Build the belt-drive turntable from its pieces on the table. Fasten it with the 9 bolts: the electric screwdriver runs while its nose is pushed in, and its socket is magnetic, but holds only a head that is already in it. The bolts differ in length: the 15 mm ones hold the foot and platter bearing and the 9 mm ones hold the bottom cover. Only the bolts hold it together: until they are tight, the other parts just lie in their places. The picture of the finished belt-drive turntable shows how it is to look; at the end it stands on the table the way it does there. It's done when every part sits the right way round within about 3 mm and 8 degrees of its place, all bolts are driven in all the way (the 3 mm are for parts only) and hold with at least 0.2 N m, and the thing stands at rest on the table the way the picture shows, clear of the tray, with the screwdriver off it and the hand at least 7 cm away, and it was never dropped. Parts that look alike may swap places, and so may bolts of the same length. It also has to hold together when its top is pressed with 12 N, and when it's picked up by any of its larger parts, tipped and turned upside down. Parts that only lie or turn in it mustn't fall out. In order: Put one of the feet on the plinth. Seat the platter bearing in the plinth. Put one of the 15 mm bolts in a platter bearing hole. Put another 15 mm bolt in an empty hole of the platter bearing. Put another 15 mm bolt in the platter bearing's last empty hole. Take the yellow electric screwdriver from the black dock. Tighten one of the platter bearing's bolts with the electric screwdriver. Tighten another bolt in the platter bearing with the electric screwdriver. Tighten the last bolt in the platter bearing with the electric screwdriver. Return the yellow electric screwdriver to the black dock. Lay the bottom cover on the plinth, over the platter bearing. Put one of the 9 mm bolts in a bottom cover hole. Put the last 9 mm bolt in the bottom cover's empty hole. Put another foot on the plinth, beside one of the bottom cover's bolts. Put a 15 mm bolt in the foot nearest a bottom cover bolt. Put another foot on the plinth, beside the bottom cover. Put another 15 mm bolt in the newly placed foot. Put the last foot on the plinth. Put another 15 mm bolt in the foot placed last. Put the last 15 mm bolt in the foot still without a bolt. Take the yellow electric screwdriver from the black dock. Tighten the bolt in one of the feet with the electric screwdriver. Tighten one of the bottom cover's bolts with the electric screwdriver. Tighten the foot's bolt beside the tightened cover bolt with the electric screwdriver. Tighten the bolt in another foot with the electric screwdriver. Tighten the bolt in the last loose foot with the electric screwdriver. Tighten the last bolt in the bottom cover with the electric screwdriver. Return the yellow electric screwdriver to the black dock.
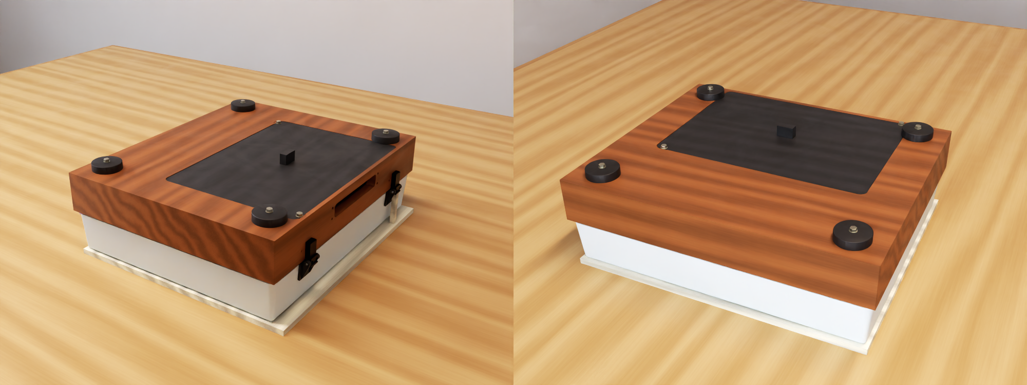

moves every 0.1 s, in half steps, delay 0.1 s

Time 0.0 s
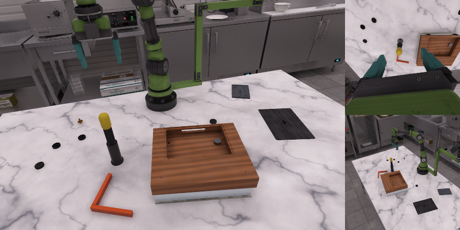C536 R443556398500600500597500523094e471517469

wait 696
R502502501500500500460
R515510503500500500460
R531522508500500500460
R549536514
R566548518500500500460
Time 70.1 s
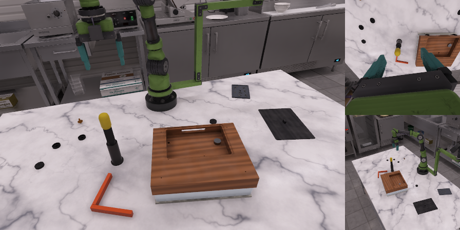C536 R446558399500600500597500523092e472516471

R578556522500500500469
R585560522
R588562522498500499500
R585564522494500498500
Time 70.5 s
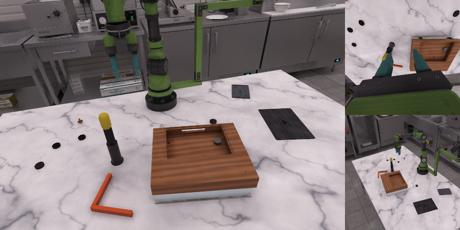C536 R461570404500600500597500523054e476515480

R584564524494500498500
R584564524494500498500
R584562524492500497500
R581562524492500497500
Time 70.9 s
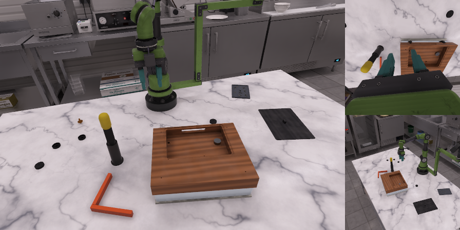C536 R480584408501600496597500523046e479515488

R580562523494500498500
R578564522494500498500
R576566525
R578568529
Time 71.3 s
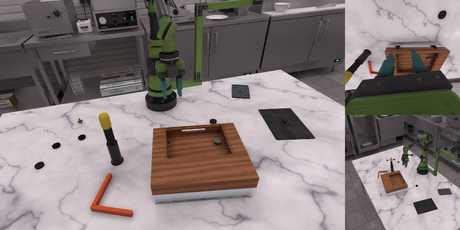C536 R497597413502600491597500523046e480515491

R578568532
R579570535
R577570536
R576570538
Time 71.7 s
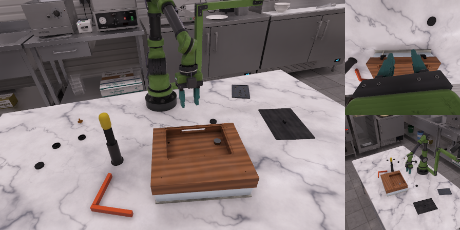C536 R513612420502599490597500523046e480515484

R574570541
R573568543
R568566539
R561566535
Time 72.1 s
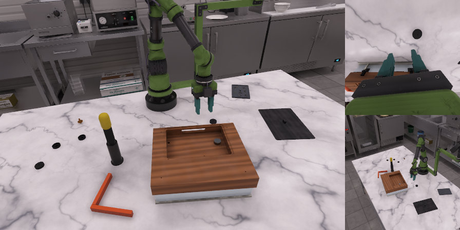C536 R529627429502600490597500523046e484517469

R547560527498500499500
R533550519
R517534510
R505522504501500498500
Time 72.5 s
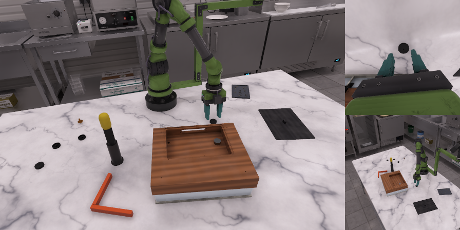C536 R539640435502599490597500523046e493521457

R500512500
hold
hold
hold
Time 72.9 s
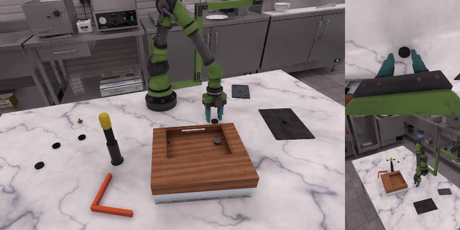C536 R540643436503599490597500523046e495523455

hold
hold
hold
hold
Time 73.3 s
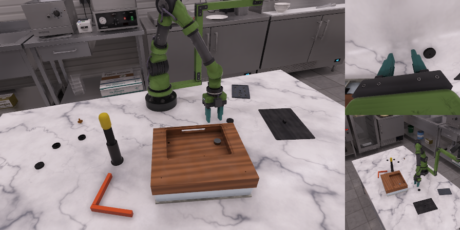C536 R540643436503599490597500523046e495523455

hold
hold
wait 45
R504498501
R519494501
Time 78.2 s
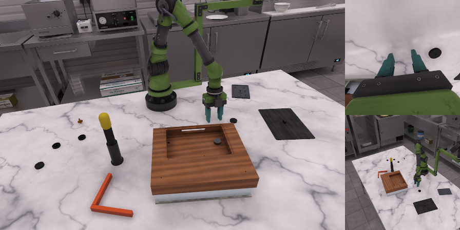C536 R540643435503599490597500523046e495523455

R540488502
R562480500
R576478498e526516482
R580484496
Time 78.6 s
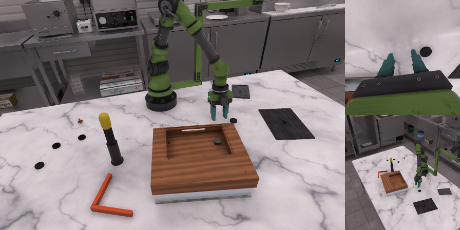C536 R546641436503599490597500523046e498524454

R568496498
R546510499
R524520500
R512522501
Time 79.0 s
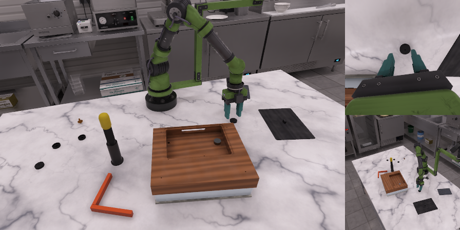C536 R561639435503600490597500523046e505528450

R504518501
hold
hold
hold
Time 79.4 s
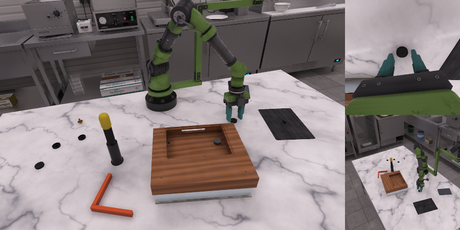C536 R563643435503599490597500523046e508530449

R500500500
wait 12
R500502500
R499506502
R499510502
R500510500
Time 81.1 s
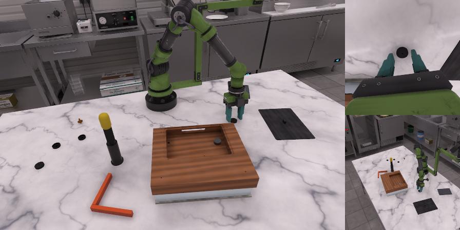C536 R563644436503599490597500523046e508531449

R501510498
R500508500
R500508500
R500508500
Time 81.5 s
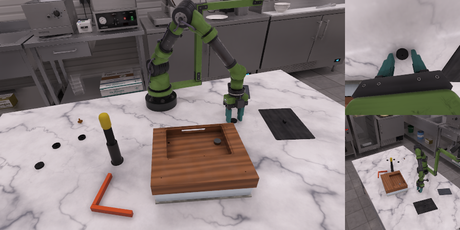C536 R563646435503599490597500523046e509532448

R500506500
R500504500498500499495
hold
hold
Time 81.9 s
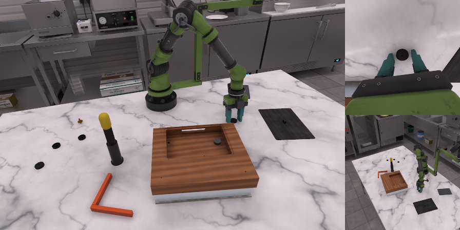C536 R563646435503599490597500523046e510532448

hold
hold
R504504501500500500495
hold
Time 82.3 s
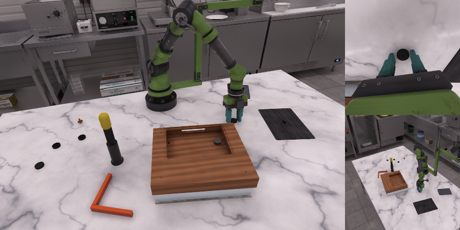C536 R563646435502599490597500523038e510532448

R500504500501500498495
hold
R500504500500500500495
hold
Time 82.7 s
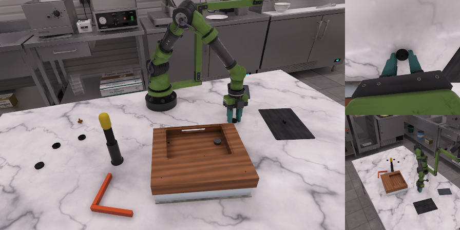C536 R563646435503599490597499523032e510532448

hold
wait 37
R500496500
R500480500
R503460490
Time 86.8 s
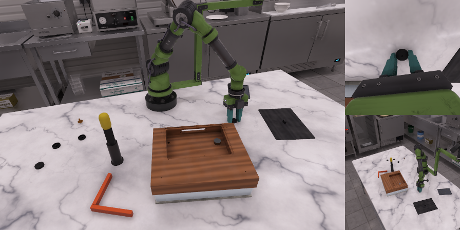C536 R563646435503599490597500523032e510532448

R512446469500498500500
R520440445500494500500
R523446425500494500500
R521454409500494500500
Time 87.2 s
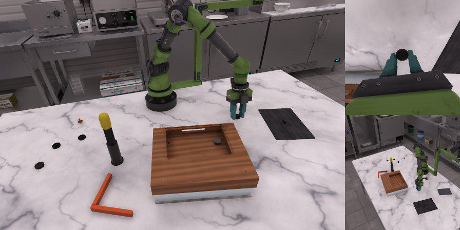C536 R566636429503599490597499525032e505529448

R516462403500494500500
R510464398500494500500
R503464398499494502500e494526461
R495462398
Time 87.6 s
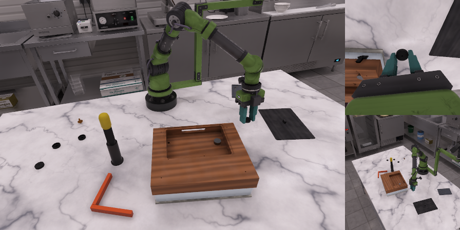C536 R569627409503600491596499530032e504533442

R486460401498496499500
R478460405498494499500
R469462406500494500500
R465466405500494500500
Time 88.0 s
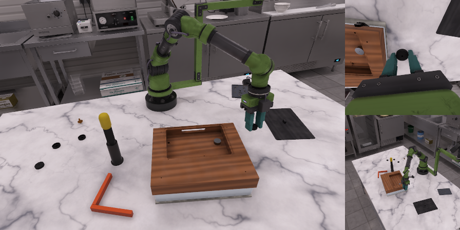C536 R567618388504599490594500533032e503538435

R459472406500494500500
R457480407499494502500
R455492405499494502500
R458506408498494499500
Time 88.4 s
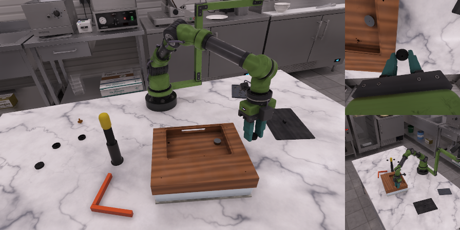C536 R558612368504600491593500537032e502544428

R461520410498494499500
R468528422500494500500
R474530441499494502500
R482526460
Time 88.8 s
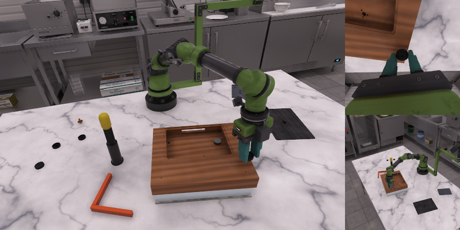C536 R551615352504600491591500541032e504559419

R491520479
R498514493
hold
R500502500
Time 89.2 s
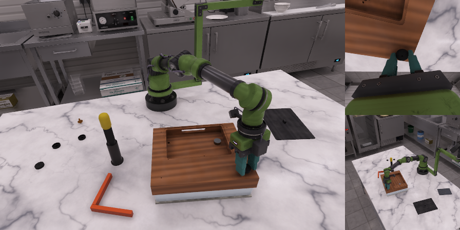C536 R547620344504599491590500543032e505566416

hold
R500500500
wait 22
R500502500
R500504500
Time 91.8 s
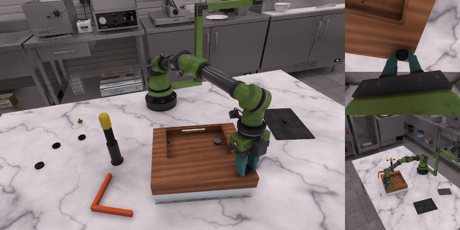C536 R547620344504599491590500543032e505565416

R500506500501498498500
R497506500
R497506500
hold
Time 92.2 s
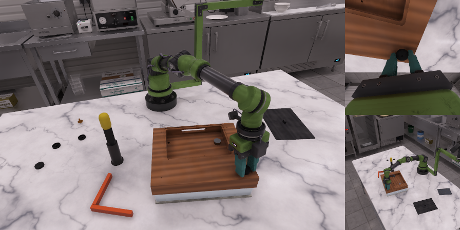C536 R547622344505599491590500544032e504565416

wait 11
R500500500500500500514
R500500500500500500510
hold
hold
hold
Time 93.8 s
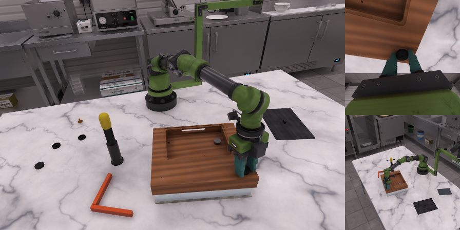C536 R547622344505599491590500543032e504565416

hold
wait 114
R500494500500502500495
R498480499500504500500
R490468500500508500500
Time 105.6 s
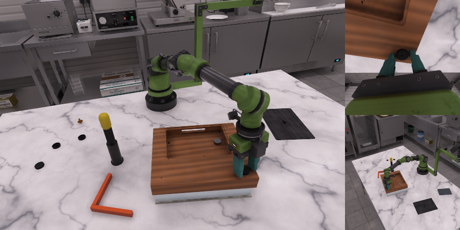C536 R547621344505599491590500543042e504565416

R472466504498516499500
R451470509497524500500
R436476513497530500495
R428482514496532499500e435434522
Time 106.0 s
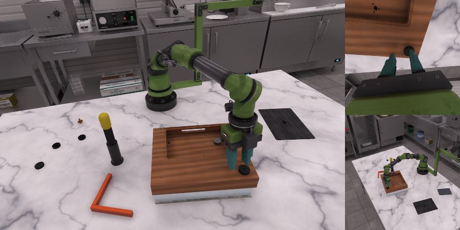C536 R540614346503599489595500530032e500557418

R421484517496532499495
R417484519496532499500
R413488521496534499495
R408492522496534499500
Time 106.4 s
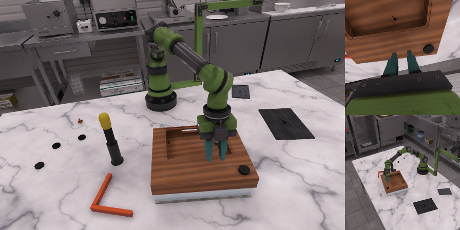C536 R523611349501599485600500506022e487543424

R404492529496534499500
R403494535494536501500
R403496541496536502500
R404498544496536502500
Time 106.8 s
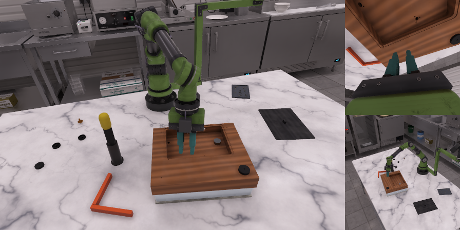C536 R505610355498598481599499484022e477532434

R407498546496536502503
R411498551496536502500
R414498556496536502500
R415500559495536504500
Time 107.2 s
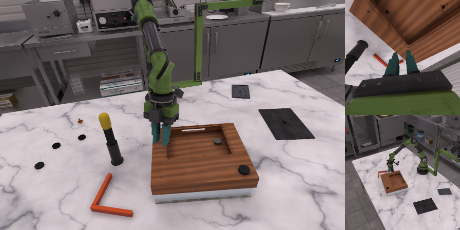C536 R485609365491597479591499458022e473524446

R417502563496536505503
R419504567498536503503
R421504571498538503503
R421504574496538505495
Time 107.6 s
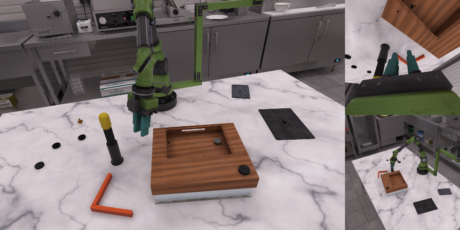C536 R467610378484596479577499436025e472519459

R425506572496536505500
R428510571498536506500
R428512571499536504500
R428514571499536504500
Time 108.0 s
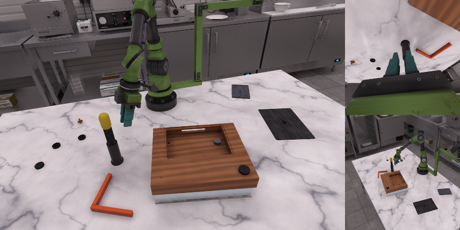C536 R451611393475595482556499417020e473516470

R430516573498536506500
R429518570498536506500
R426520567498536506500
R424522564500536507500
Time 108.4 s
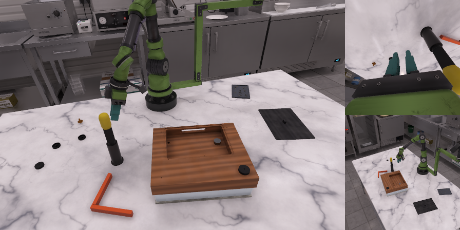C536 R434615410467594489529499404020e474515475

R422526562501536506500
R424528561501536506500
R422528557501536506500
R420530556500536507500
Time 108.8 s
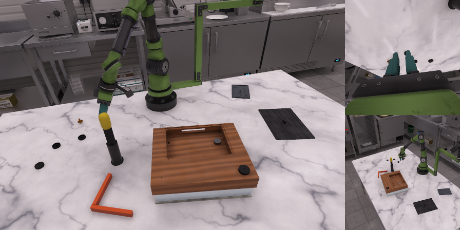C536 R419620422463593498506500400020e471516474

R417530553500538507500
R414530551501538506500e453514463
R414532546501538506500
R417534543502538507500
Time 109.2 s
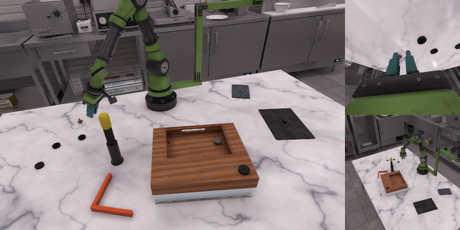C536 R402627433460591509479500402020e463518467

R417532539502538507500e451530445
R425530535502536507500
R444526523502530507500
R464522516502522504500
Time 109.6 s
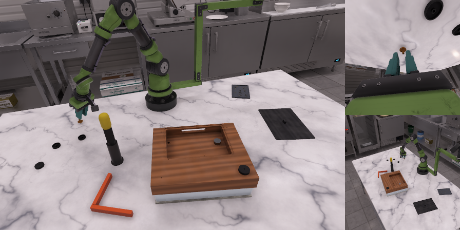C536 R384634442460589521453500412020e452524456

R484520505
R494516501
R501510498
hold
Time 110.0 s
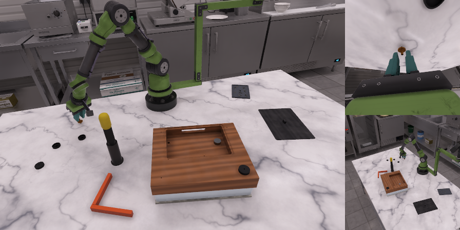C536 R379638444461588526444500417020e448528451

hold
hold
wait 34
R500506500500498500500
R500510500500494500500
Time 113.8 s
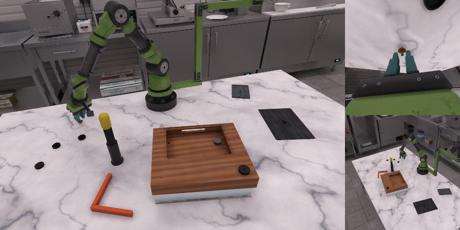C536 R380638444461588526444500417020e448528451

R502512501500492500500
R502512501500492500500
R500512500
R500510500
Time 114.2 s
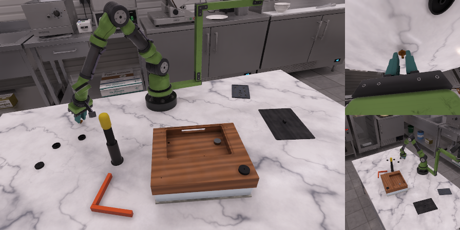C536 R380641444460588524449500414020e447529450

R500508500
R502506501
hold
hold
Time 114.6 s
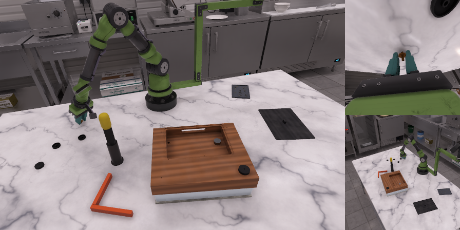C536 R380643444460588524449500414020e447530449

R500500500500500500495
hold
R500500500500500500495
hold
R500500500500500500504
R498500499500500500504
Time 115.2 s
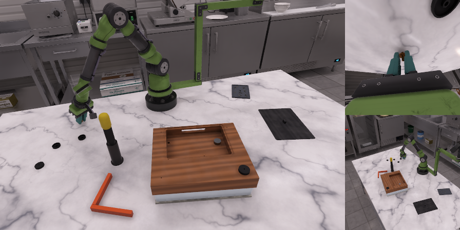C536 R380643444460588524449500414013e447530449

R498500499500500500504
R500500500500500500504
R502500501500500500504
hold
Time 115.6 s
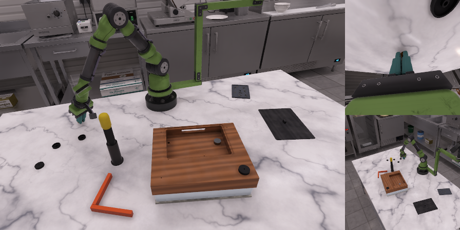C536 R380643444460588524449500414007e447530449

R500500500
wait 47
R500498500
R500486500
R501470498498500496500
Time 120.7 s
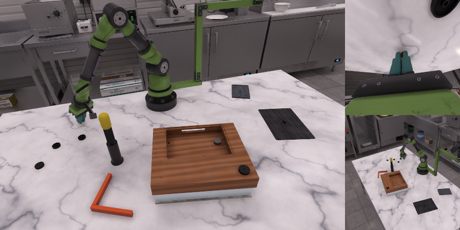C536 R380643444460588524449500414007e447530449

R516460492492500487500e513476539
R533458482486500475500e518472543
R552460469482500470500
R566464457480500466500e525480530
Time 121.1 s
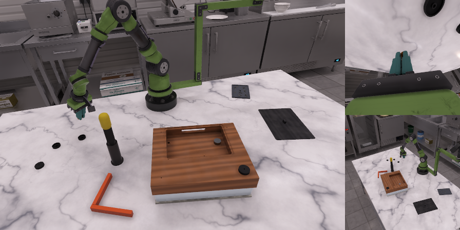C536 R382636443465592520449500414007e450525456

R574470450480500466500
R578474448480500466500e525488510
R581476453480500466500e526490504
R584478452479500465500
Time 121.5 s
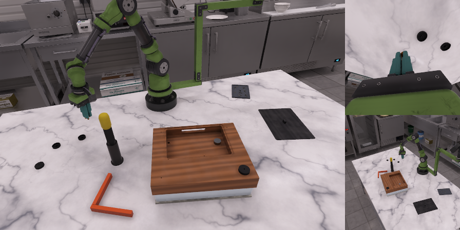C536 R398628433491599505449500414007e455521461

R586480454479500465500
R585482455480500466500
R583482454480500466500
R582484456481500464500e506500495
